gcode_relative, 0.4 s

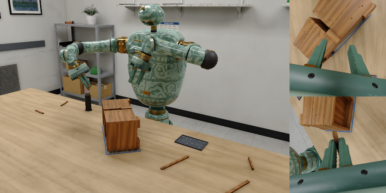R 499 -176 236, -6 64 -76, 83 -39 -39, 7. L 458 111 299, 24 -29 -93, -91 27 -32, 43. Base. Camera 1472 801 626, -81 -50 -32, -53 85 2

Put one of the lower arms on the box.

T1 G91 G1 X-13.7 Y91.3 Z-1.9 A7.9 B14.6 C-12.8 S0.2
T2 G91 G1 X-8.5 Y-38.2 Z-20.3 A4.9 B-10.5 C-23.8 S42.5
